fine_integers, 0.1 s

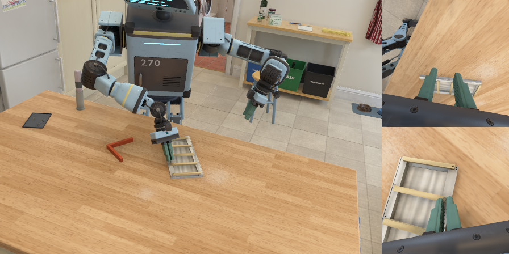R 564 41 807, 44 25 -86, 51 -86 1, 6. L 422 383 951, 0 -35 -94, 100 -3 1, 30. Base. Camera 1827 -47 1665, -87 11 -48, 8 99 8
56449,4127,80705,-28041,-7750,-7650,598,42217,38288,95081,20543,19971,-3563,2978,0,0,0

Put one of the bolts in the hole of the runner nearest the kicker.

56449,4127,80405,-28042,-7749,-7651,0,42237,38288,95080,20540,19970,-3558,2978,4,13,0
